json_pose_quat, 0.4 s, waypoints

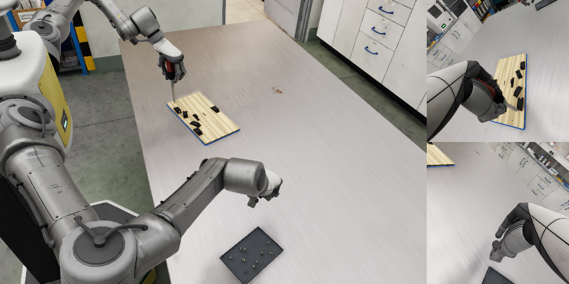R 613 -366 76, -2 3 -100, 88 47 0, 0, tips 18 39 122, 19 63 124, 7 47 80, -11 43 71. L 497 229 153, -4 2 -100, -77 64 4, 19, tips 16 -32 133, 20 -68 135, 5 -66 133, -11 -46 60. Base. Camera 327 -848 794, 22 70 -67, 95 -30 0
{"right": {"position": [0.613, -0.366, 0.076], "rotation": [0.018, -0.513, -0.858, -0.009], "gripper": 0.000, "thumb": [0.018, 0.039, 0.122], "index": [0.019, 0.063, 0.124], "middle": [0.007, 0.047, 0.080], "ring": [-0.011, 0.043, 0.071]}, "left": {"position": [0.497, 0.229, 0.153], "rotation": [0.011, 0.423, -0.906, -0.019], "gripper": 0.019, "thumb": [0.016, -0.032, 0.133], "index": [0.020, -0.068, 0.135], "middle": [0.005, -0.066, 0.133], "ring": [-0.011, -0.046, 0.060]}, "base": [0.000, 0.000, 0.000]}

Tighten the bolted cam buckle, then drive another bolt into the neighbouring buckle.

{"right": {"position": [0.606, -0.399, 0.068], "rotation": [0.013, -0.703, -0.711, -0.015], "index": [0.019, 0.062, 0.124], "middle": [0.007, 0.047, 0.079], "ring": [-0.011, 0.044, 0.071]}, "left": {"position": [0.497, 0.229, 0.154], "gripper": 0.005, "thumb": [0.012, -0.075, 0.112], "index": [0.022, -0.041, 0.124], "middle": [0.005, -0.050, 0.125], "ring": [-0.011, -0.046, 0.061]}}
